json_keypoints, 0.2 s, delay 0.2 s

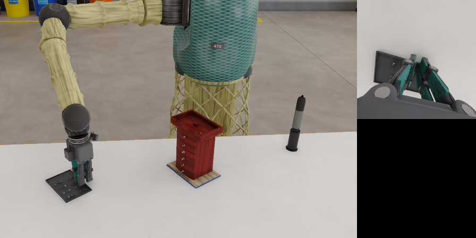R 787 -454 33, -1 0 -100, 69 72 0, 13. Base. Camera 1823 -92 854, -87 -4 -49, -6 100 3
{"arm": {"points": [788.0, -454.1, 153.2, 775.7, -465.7, 33.3, 798.4, -442.0, 33.2]}, "base": [0.0, 0.0, 0.000]}

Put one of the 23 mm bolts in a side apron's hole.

{"arm": {"points": [787.3, -453.2, 147.9, 775.4, -464.8, 28.0, 798.2, -441.1, 27.9]}, "base": [-0.1, 0.0, 0.000]}
